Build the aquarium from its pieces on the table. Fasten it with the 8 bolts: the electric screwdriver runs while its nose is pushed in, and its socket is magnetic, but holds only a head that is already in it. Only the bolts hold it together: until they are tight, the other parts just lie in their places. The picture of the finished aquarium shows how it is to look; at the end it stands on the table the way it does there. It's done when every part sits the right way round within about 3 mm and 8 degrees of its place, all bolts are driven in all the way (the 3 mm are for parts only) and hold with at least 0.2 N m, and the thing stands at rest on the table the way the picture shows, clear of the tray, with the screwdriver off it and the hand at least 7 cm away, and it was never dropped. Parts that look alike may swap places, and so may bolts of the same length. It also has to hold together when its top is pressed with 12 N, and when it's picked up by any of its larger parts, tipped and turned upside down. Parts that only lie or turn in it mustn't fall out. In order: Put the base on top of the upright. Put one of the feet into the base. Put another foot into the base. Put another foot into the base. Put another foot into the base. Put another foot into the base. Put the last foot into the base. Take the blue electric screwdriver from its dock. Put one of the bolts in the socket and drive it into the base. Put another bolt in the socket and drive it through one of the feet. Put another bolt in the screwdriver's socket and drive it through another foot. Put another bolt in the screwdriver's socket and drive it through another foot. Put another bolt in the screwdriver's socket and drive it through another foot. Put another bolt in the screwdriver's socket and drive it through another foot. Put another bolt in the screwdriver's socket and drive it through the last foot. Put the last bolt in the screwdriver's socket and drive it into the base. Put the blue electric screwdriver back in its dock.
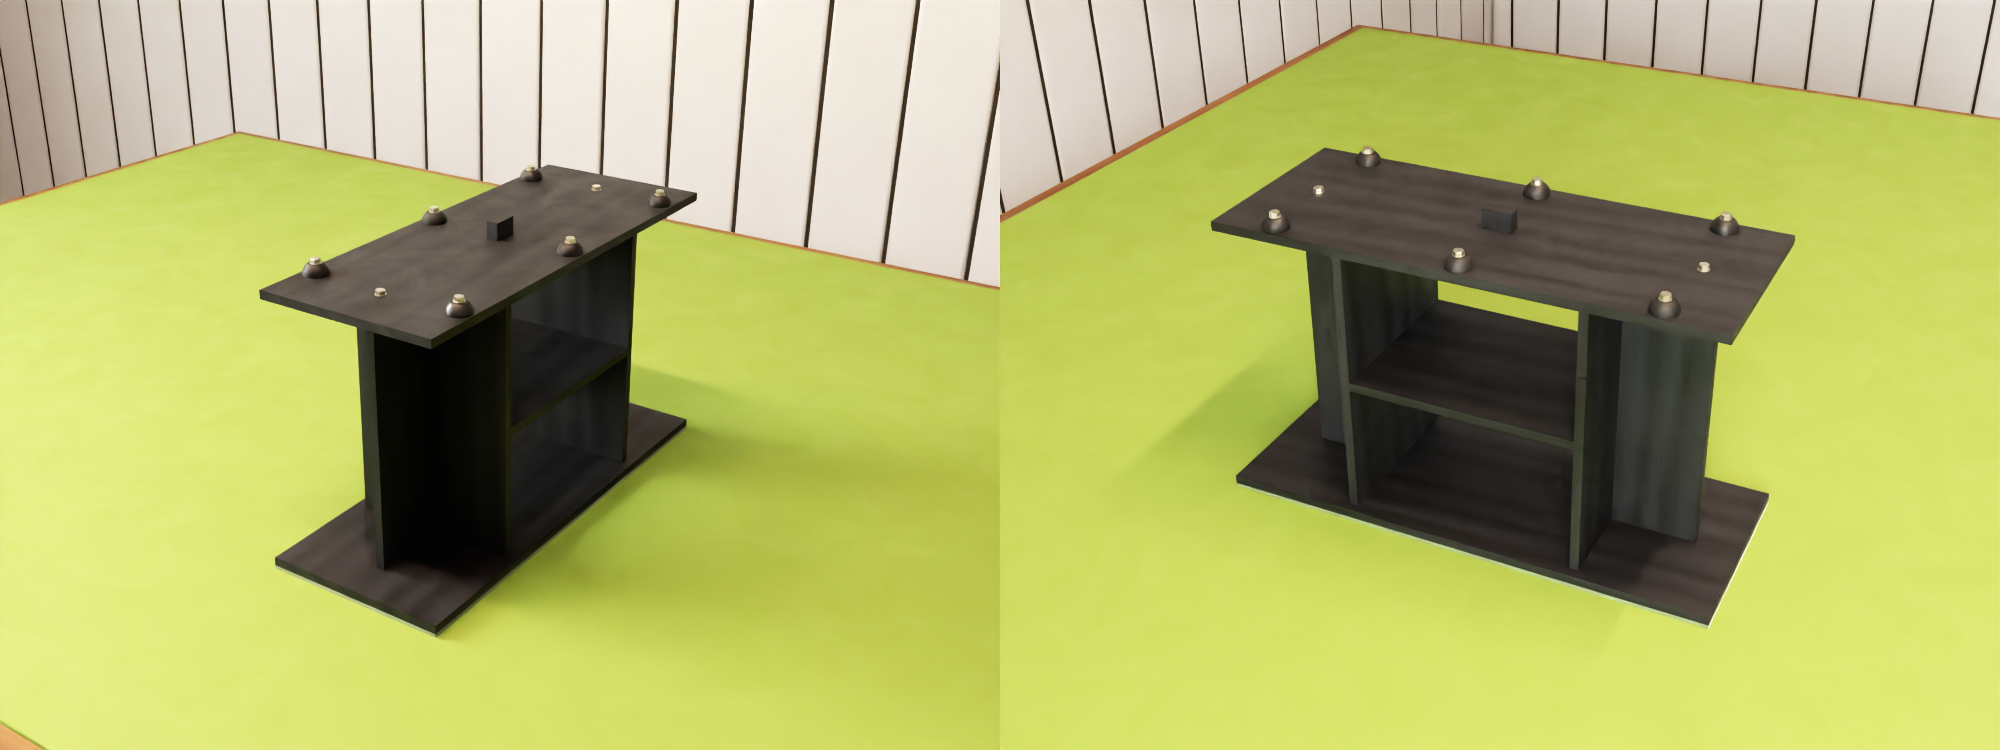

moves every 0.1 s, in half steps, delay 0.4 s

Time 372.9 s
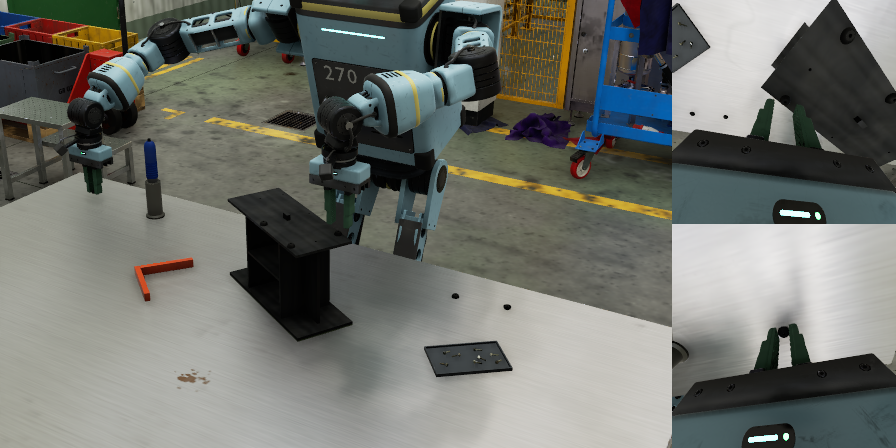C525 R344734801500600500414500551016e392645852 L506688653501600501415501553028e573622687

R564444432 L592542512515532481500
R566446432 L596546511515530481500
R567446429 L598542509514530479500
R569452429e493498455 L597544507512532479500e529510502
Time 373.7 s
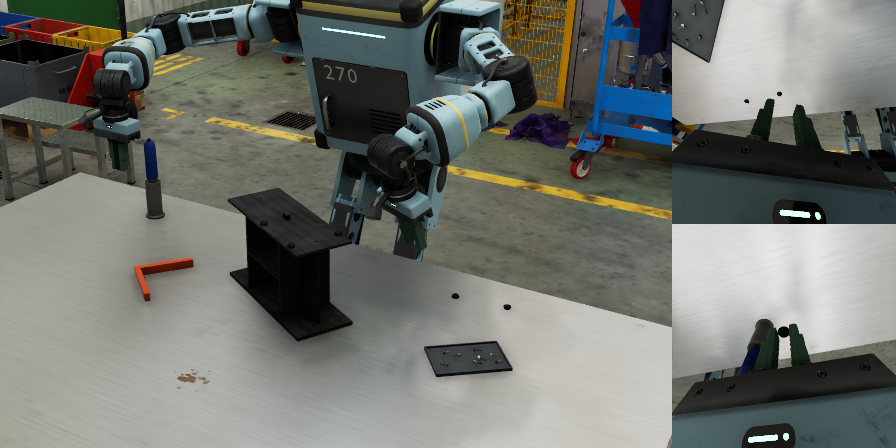C525 R372706772499600500414500551016e390640845 L549705658533592519450500587028e592629688

R575490424e507508423 L595542505505530476500
R574492422 L593542504504532477500
R576490422 L588548503502530477500
R578492421 L582556504502526479500e522534510
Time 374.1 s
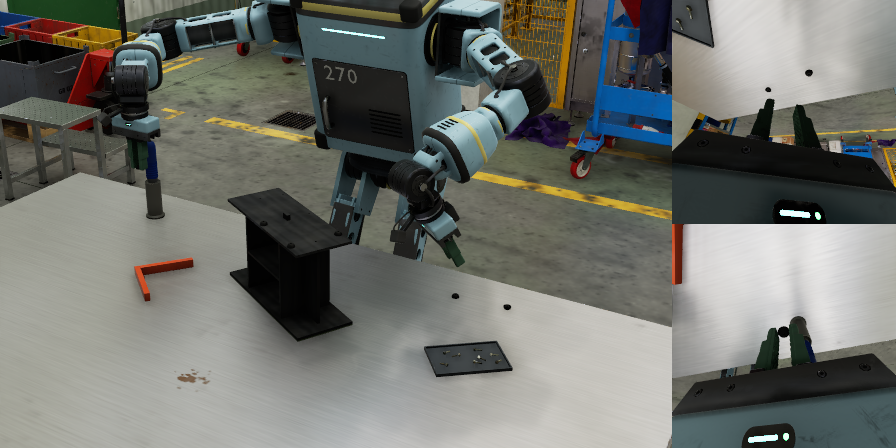C525 R388701755500600500414500551016e390643830 L570714660551584515472500596028e599632689

R576490422 L557556501501520485500
R574488422 L527552501
R574482422e538494413 L506540499e493530504
R572480422 L500528500
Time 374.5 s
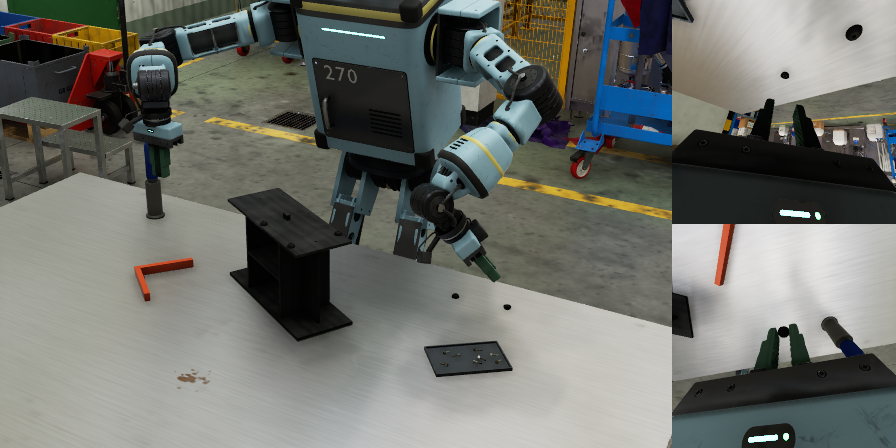C525 R405699738500600500414500551016e393645812 L589724661567574504494500600028e604637691

R574476422 L500518500
R575472424 L498512500
R573470424 L498506500
R571470425e564474424 L500504500
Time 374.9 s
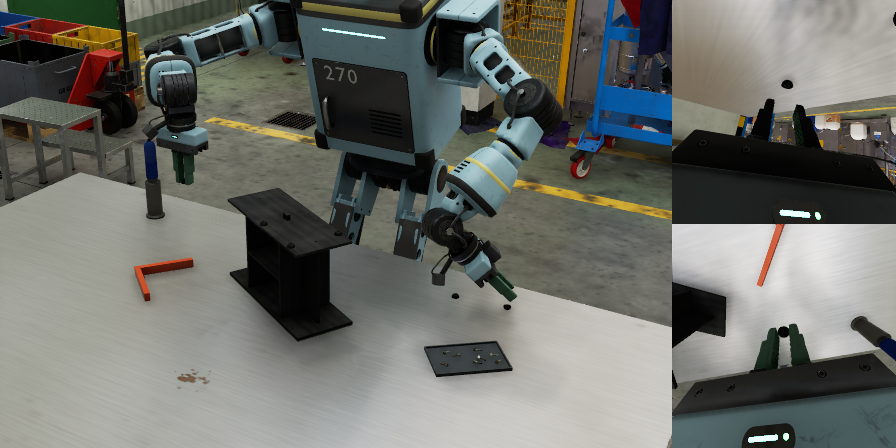C525 R419696723500600500414500551016e399645797 L595733661571571500501499600028e604642692

R573472424
R573476424
R560494441
R536516464
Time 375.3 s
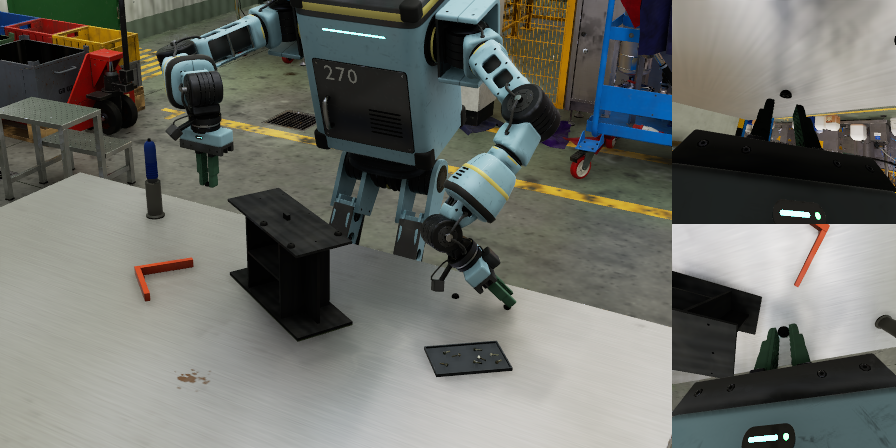C525 R437690704500600500414500551016e415641775 L595736661571571500501500600028e602644692

R513526483
R503524493
R500516498
R500512500
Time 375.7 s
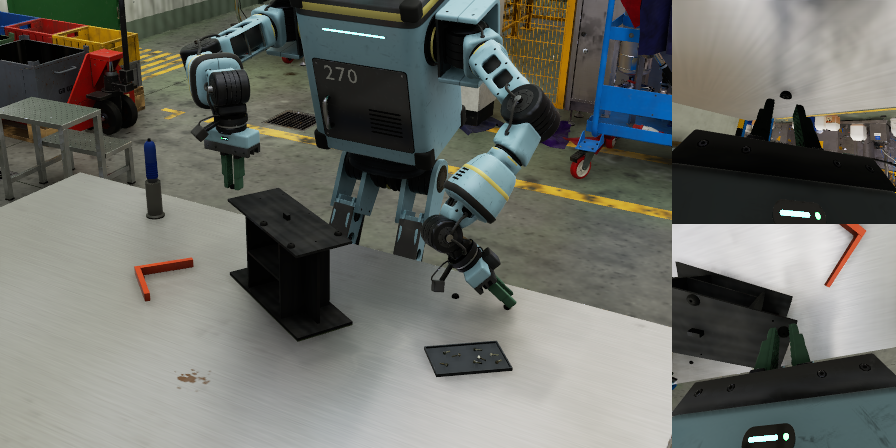C525 R450687690500600500414500551016e429638764 L595737661571571500501500600028e602644692

R500506500
R500506500
hold
hold
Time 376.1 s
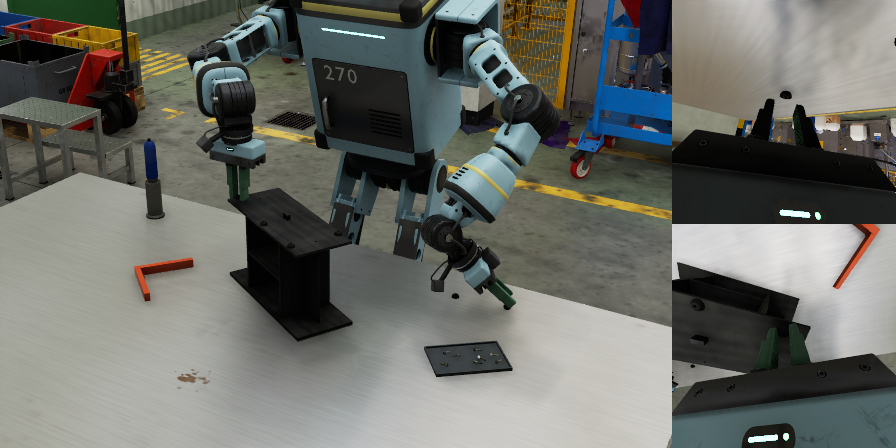C525 R451691689500600500414500551016e431640763 L595736661571571500501500600028e602644692

hold
hold
hold
hold
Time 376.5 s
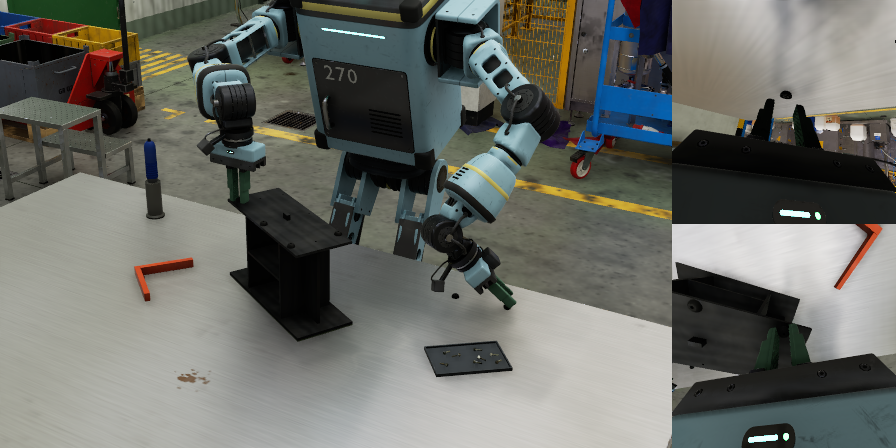C525 R451692689500600500414500551016e431641763 L595736661571571500500500600028e603644692

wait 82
R498502500
R498506500
R498508500
R500506500
R500506500
hold
hold
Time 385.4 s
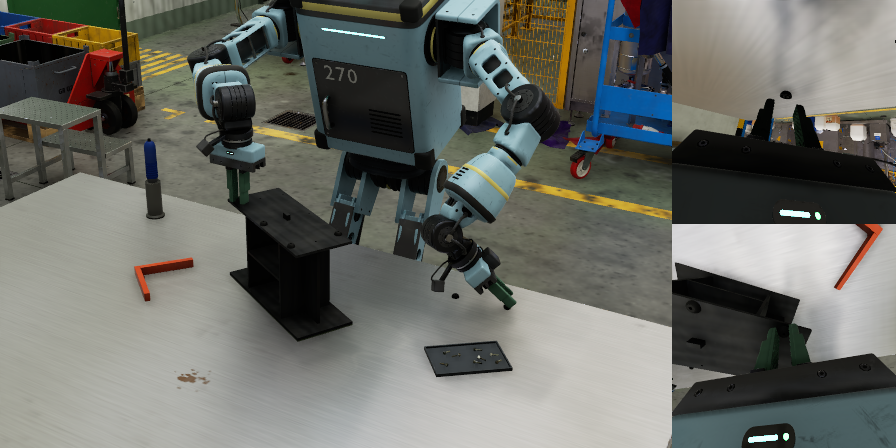C525 R451693689500600500414500551016e431641763 L595736661571571500500500600028e602644692

hold
hold
hold
hold
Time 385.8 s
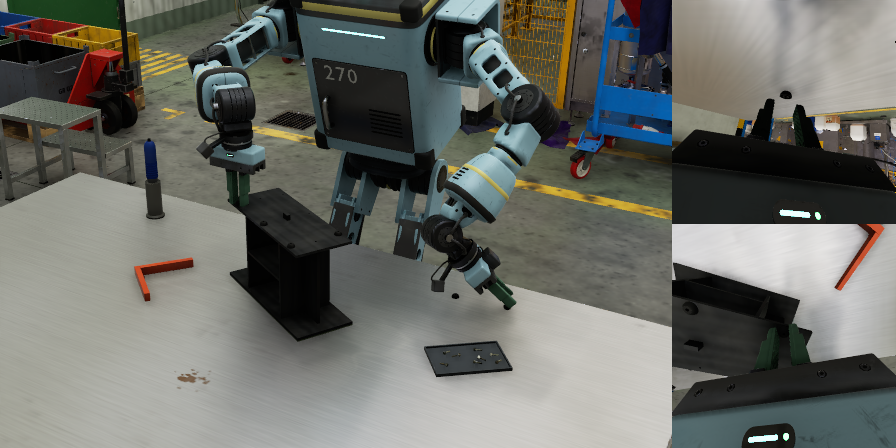C525 R451694689500600500414500551016e431642763 L595736661571571500500500600028e603644692

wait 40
L500502500
L500504500
L500504500
L500504500
L500504500
L500504500
hold
L500504500
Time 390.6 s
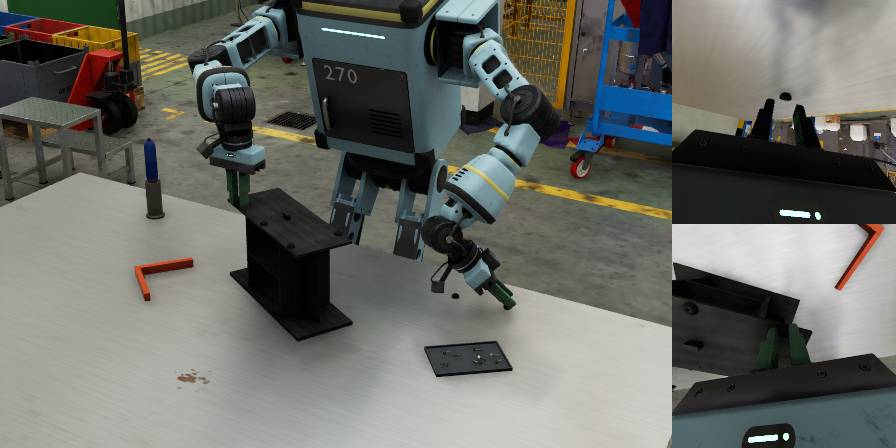C525 R451694689500600500414500551016e431642763 L595737661571571500500500600028e602645692

L500504500
L500504500
L500504500
L500504500
